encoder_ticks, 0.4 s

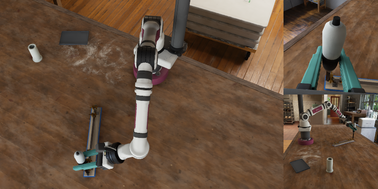R joints -23 60 70 -94 80 -78, 575 16 904, 44 -77 -47, -87 -50 0, 30. Camera 763 382 1848, -48 -27 -84, -49 87 -1
1782,2730,2845,974,2958,1162,30

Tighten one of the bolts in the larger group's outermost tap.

1783,2731,2850,972,2954,1171,0
